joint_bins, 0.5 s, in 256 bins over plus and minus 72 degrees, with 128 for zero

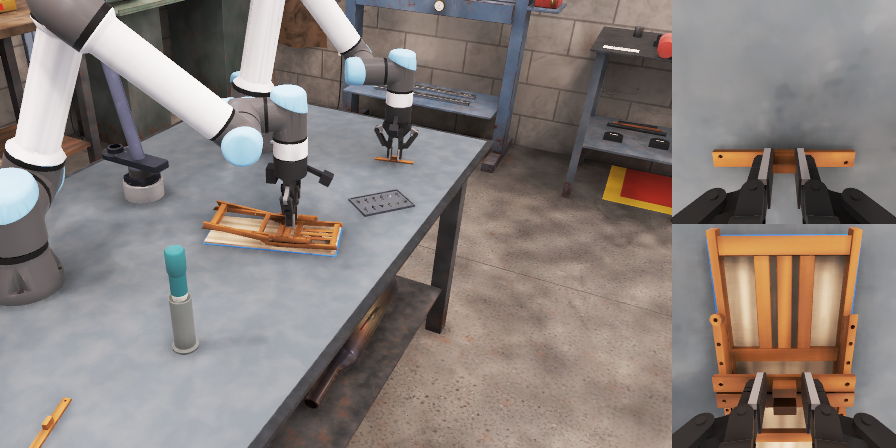R joints 35 21 110 133 90 16, 441 8 64, 1 0 -100, 33 -94 0, 28. L joints -33 11 131 142 90 -108, 488 532 32, 0 -1 -100, -97 -25 0, 17. Camera 1077 -1069 772, -38 78 -51, 89 45 3

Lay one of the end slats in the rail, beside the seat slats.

126 123 126 120 128 127 83 129 122 126 121 128 127 0
